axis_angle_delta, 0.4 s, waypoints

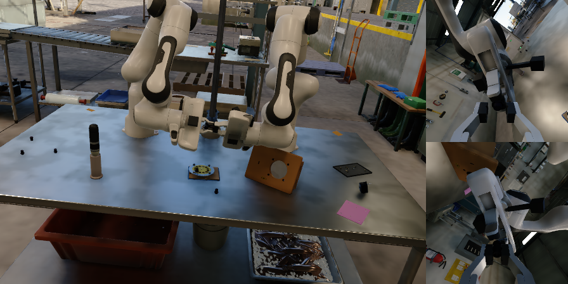R 471 9 992, -2 100 -7, -61 4 79, 10. L 471 36 991, 4 -100 7, -54 -8 -84, 24. Camera 1668 50 1460, -91 -2 -40, -6 99 9

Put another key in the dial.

right position: -0.4 -2.5 2.6; rotation: -1.00 -0.01 0.03 8.4; gripper: 0.0
left position: 0.6 6.3 -0.7; rotation: 0.95 -0.31 -0.03 11.2
